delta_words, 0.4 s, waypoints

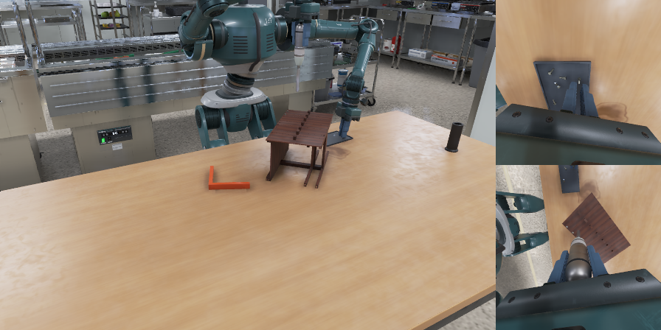R 175 206 1323, 1 100 1, 66 0 -75, 34. L 392 595 1465, -13 99 -5, 33 0 -94, 9. Base. Camera 621, 0 45 89, 100 0 0

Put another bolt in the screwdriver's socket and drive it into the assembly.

R up 1 close 34 L left 1 down 10 near 2 tipaway 0 open 1 B500500500
